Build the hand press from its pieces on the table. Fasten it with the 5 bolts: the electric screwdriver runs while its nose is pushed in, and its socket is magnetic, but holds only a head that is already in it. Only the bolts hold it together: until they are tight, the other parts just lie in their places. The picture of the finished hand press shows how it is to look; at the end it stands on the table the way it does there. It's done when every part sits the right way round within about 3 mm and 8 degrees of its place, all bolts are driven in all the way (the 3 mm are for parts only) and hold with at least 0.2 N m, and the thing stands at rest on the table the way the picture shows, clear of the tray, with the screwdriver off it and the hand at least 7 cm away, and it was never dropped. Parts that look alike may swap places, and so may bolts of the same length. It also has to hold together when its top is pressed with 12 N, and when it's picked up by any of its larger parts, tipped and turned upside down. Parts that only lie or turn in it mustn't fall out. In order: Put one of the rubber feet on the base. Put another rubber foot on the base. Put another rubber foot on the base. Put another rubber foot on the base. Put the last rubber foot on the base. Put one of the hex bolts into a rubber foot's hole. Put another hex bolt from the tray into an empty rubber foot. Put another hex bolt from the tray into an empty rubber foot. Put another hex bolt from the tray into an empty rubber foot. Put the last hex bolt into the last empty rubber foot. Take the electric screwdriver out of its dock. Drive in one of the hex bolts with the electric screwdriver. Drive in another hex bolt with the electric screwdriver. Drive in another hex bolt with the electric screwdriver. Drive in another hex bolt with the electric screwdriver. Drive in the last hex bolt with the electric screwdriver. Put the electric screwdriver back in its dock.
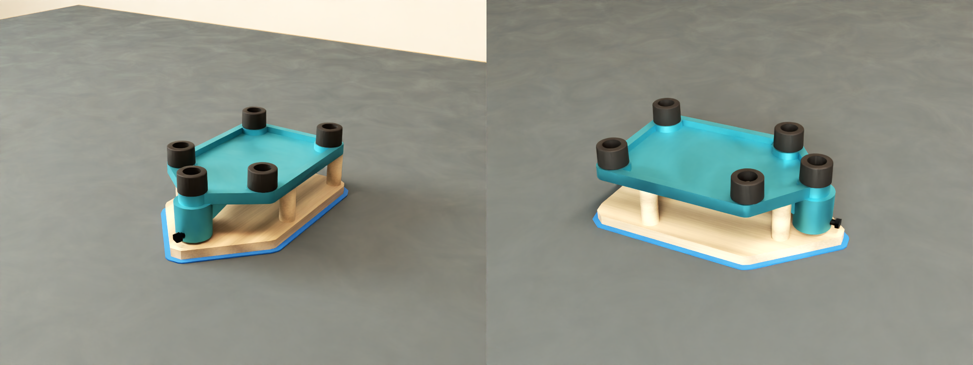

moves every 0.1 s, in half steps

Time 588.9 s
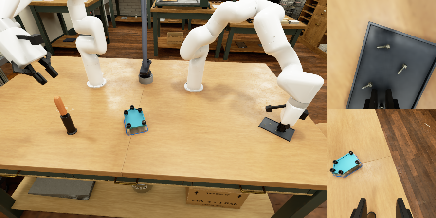C540 R403581386554582481467500406041e386528503 L649664406499600501543500590011e584546465

L500504500
L500504500
L500504500
L500500500
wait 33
L500502500500500500489
hold
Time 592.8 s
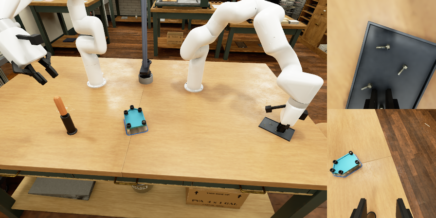C540 R403581386554582481467500406041e386528503 L649664406499600501543500590011e584546465

hold
hold
hold
L500500502
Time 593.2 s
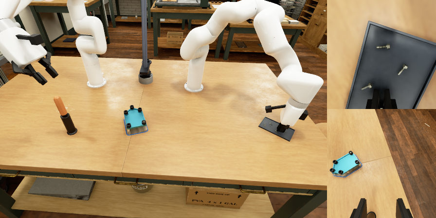C540 R403581386554582481467500406041e386528503 L649664406499600501543500590006e584546465

hold
hold
hold
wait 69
L498494500
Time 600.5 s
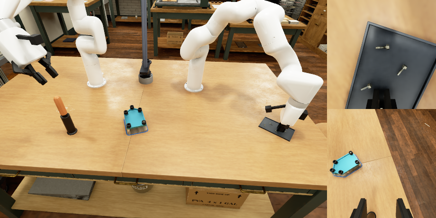C540 R403581386554582481467500406041e386528503 L649664406499600501543500590006e584546465

L492486501
L480472501
L465462505500498500500
L447452504
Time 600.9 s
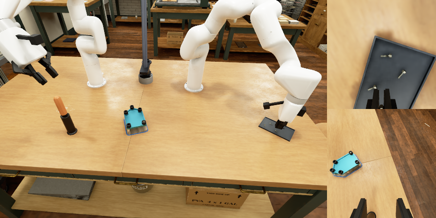C540 R403581386554582481467500406041e386528503 L643658407499600501542500591006e580543468

L428448508500496502500
L410452507502496502500
L404458510504494503500
L393464511503496507500
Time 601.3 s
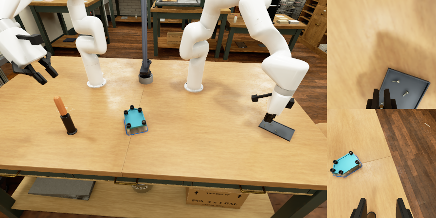C540 R403581386554582481467500406041e386528503 L628649408498600501539500592006e571535477

L393468513505496509500
L393472513504494513500
L393476513506494513500
L395476515508496515500
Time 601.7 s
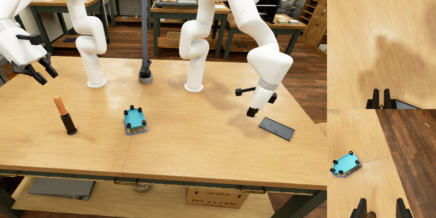C540 R403581386554582481467500406041e386528503 L603643411490599504535500594006e563530487

L389478512507496519500
L395480513507494521500
L391482514507494521500
L393482513507496521500
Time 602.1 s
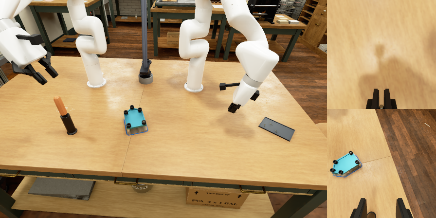C540 R403581386554582481467500406041e386528503 L580639414476597508532500595006e558528494

L391486514508494525500
L393486513508494527500
L393486515508494527500
L389484514508494529500
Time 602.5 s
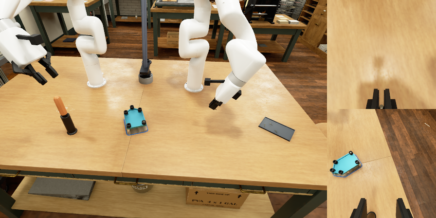C540 R403581386554582481467500406041e386528503 L558636417459590512528500596006e555527498

L390486516508494529500
L390490516508494531500
L391490514508494531500
L389492516509492536500
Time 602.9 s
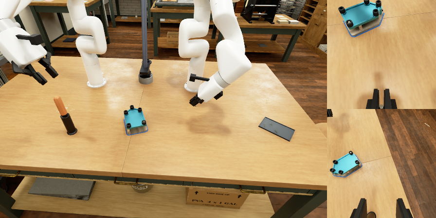C540 R403581386554582481467500406041e386528503 L537634420442580515525500597006e554527499

L392494517507492535500
L394496519507492537500
L390496518507494537500
L390502518506492539500
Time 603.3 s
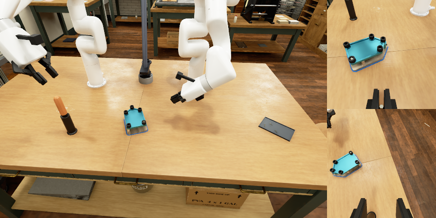C540 R403581386554582481467500406041e386528503 L512632424422560516520500598006e553527497

L392504519506492539500
L394512521506492539500
L397514515504492539500
L400524518505492537500
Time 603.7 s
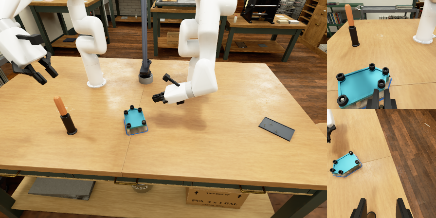C540 R403581386554582481467500406041e386528503 L492634428409539515516500599006e552529488

L413528514503492533500
L427534514504492527500
L442536510503494521500
L459534506500496514500
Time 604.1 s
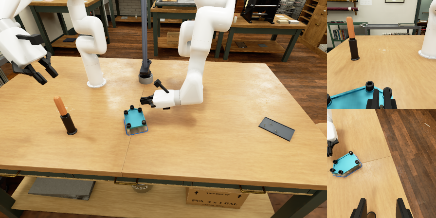C540 R403581386554582481467500406041e386528503 L475641431402518512512500599006e550534473

L475528502499498508500
L488520500
L494512499
L498506498
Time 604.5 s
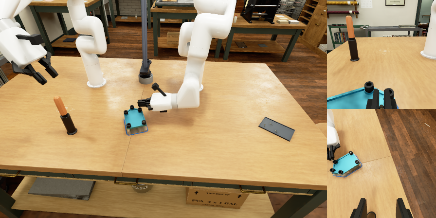C540 R403581386554582481467500406041e386528503 L473645431402516511511501599006e549538466

hold
hold
hold
L500500500
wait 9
L500502500
L500506500
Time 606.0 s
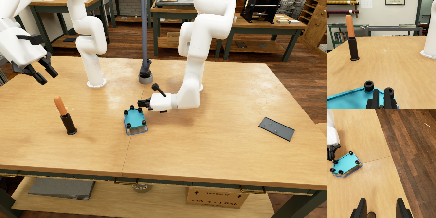C540 R403581386554582481467500406041e386528503 L473645431402516511511501599006e549538466

L500512500
L500514500
L500514500
L498508500
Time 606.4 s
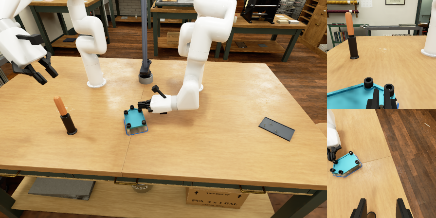C540 R403581386554582481467500406041e386528503 L473648431402516511511501599006e549540463

L500504500
hold
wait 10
L498502500
L498504500
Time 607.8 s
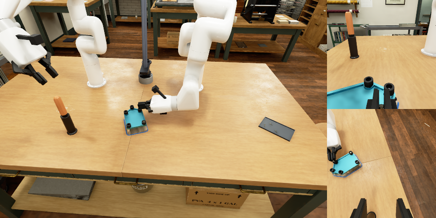C540 R403581386554582481467500406041e386528503 L473648431402516511511501599006e549540463

L498506500
L500506500
L500506500
hold
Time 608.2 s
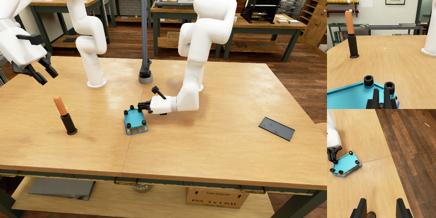C540 R403581386554582481467500406041e386528503 L473649431402516511511501599006e549541462

hold
hold
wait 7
L500500500500500500515
L500500500500500500505
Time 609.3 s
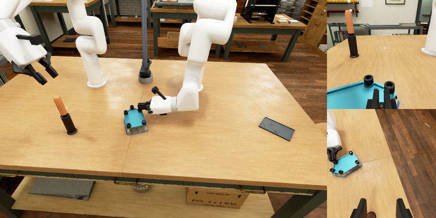C540 R403581386554582481467500406041e386528503 L473649431402516511511501599006e549541462

hold
hold
hold
hold
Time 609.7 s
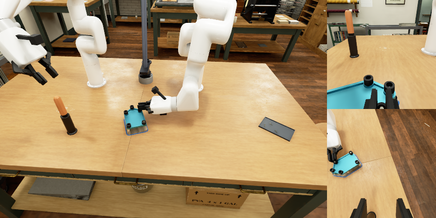C540 R403581386554582481467500406041e386528503 L473649431402516511511501599011e549541462

hold
hold
hold
hold
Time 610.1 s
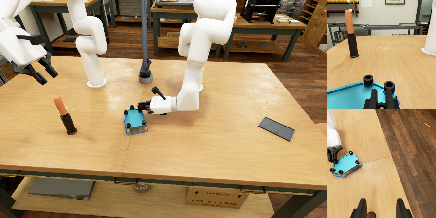C540 R403581386554582481467500406041e386528503 L473649431402516511511501599011e549541462

hold
hold
hold
hold
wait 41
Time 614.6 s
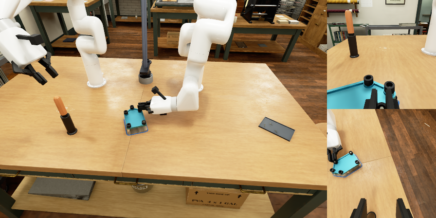C540 R403581386554582481467500406041e386528503 L473649431402516511511501599011e549541462

L502494498500500498500
L507486497501498494500
L518476488498498486500
L531468482496498473500
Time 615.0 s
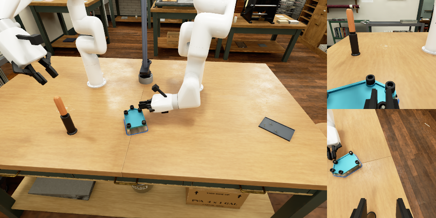C540 R403581386554582481467500406041e386528503 L474647430403521510510500599011e549538467

L549462469494500457500
L566460463494500445500
L583466456493498436500
L592476455491498434500
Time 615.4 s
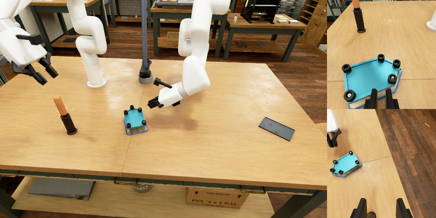C540 R403581386554582481467500406041e386528503 L487639423416554508510501600011e550529489

L598482450490496432500
L600490450491492434500
L604492451493484438500
L605494457494476445500
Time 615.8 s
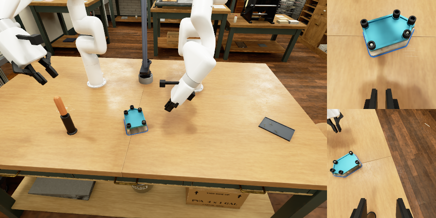C540 R403581386554582481467500406041e386528503 L511636412451587498502504600011e550527501

L609496459497462449500
L610502468501450454500
L609504472504436458500
L604506479507428465500
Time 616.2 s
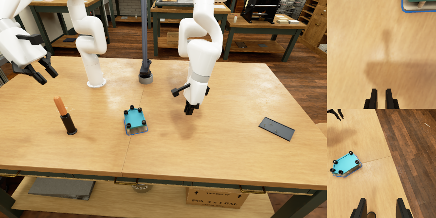C540 R403581386554582481467500406041e386528503 L533636405483598487466507594011e550527506

L601506485508420473500
L601508488507416481500
L598508494506412487500
L591508497505414491500
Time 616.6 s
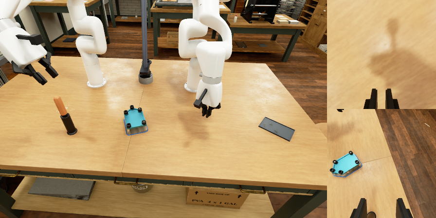C540 R403581386554582481467500406041e386528503 L553637403503599488419509558011e549527504

L587508501503414492500
L585510502503414496500
L584510506501412496500
L582510506500412498500
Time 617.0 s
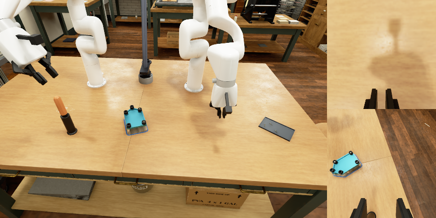C540 R403581386554582481467500406041e386528503 L571639404511599494401511500011e551527499

L579510510500412498500
L577512511502414498500
L574510509500416498500
L573512511500414498500
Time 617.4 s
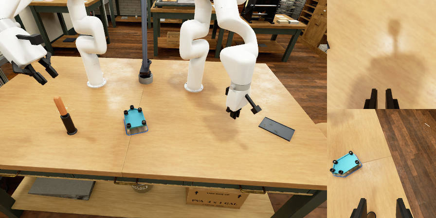C540 R403581386554582481467500406041e386528503 L587642406513599502419512442011e555528494

L573514515500412500500
L573514515500414500500
L572514517500414500500
L568514516500414500500
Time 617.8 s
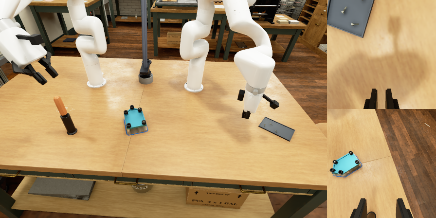C540 R403581386554582481467500406041e386528503 L601644409509599510469512406011e561529488

L570514516500412500500
L568516516500412500500e537512479
L566518516500414500500
L566520516500414500500
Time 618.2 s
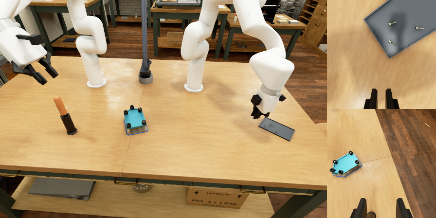C540 R403581386554582481467500406041e386528503 L616648413501599513531512406011e568532484

L564522516500416500500
L566524518500414500500
L560530517500418500500
L553532514500426500500
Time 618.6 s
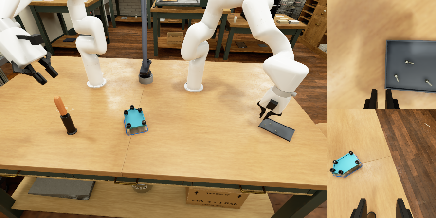C540 R403581386554582481467500406041e386528503 L628653416494599511579512439011e575535479

L543534510500438498500
L533532509500456498500
L518524503500474500500
L512516504500486500500
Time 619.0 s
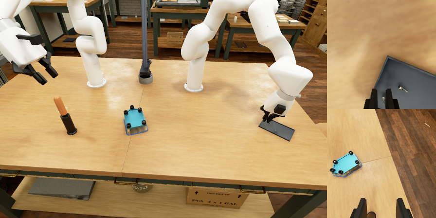C540 R403581386554582481467500406041e386528503 L635660418490599510593513465011e580539475

L504506499498494500500
hold
hold
hold
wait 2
